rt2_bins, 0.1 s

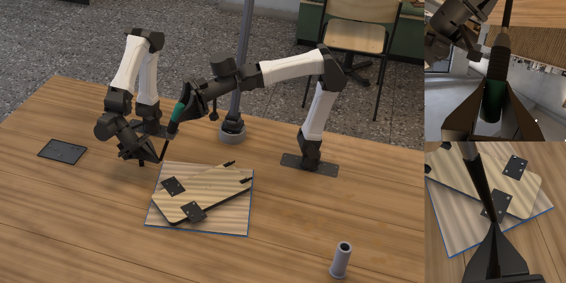R 314 -161 102, 23 69 -69, 97 -10 22, 1. L 284 -96 269, 65 -72 -24, 72 68 -8, 30. Camera 1355 363 1150, -73 -24 -64, -32 95 1

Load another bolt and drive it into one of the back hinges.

0 128 128 128 127 131 133 255 128 128 128 130 126 122 188
